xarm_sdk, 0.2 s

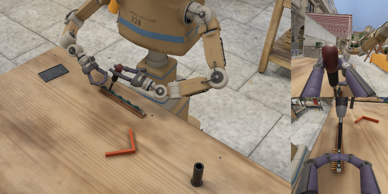R 362 -96 57, 12 86 -50, 99 -14 0, 0, tips 0 -7 129, 0 4 129. L 361 8 212, 11 -94 32, -99 -8 12, 13, tips 0 -8 150, 0 -37 157. Base. Camera 1352 844 1178, -61 -42 -67, -56 83 -1
right.set_servo_cartesian([362.0, -96.3, 56.8, 179.9, -59.9, 82.0])
right.set_gripper_position(0)
right.move_thumb(0.0, -6.6, 129.1)
right.move_index(0.0, 3.7, 129.5)
left.set_servo_cartesian([361.1, 8.0, 212.4, 19.6, -69.9, 76.0])
left.set_gripper_position(87)
left.move_thumb(0.0, -7.8, 150.3)
left.move_index(0.0, -37.3, 157.0)
base.move(0.0, 0.0, 0.0)

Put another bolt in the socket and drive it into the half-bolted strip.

right.set_servo_cartesian([362.0, -96.3, 56.9, 179.9, -59.9, 82.0])
right.move_thumb(0.0, -5.3, 128.5)
right.move_index(0.0, 0.4, 126.8)
left.set_servo_cartesian([360.5, 1.7, 222.7, 20.0, -71.7, 75.6])
left.set_gripper_position(0)
left.move_thumb(6.0, -57.8, 109.3)
left.move_index(-6.0, 25.0, 139.9)
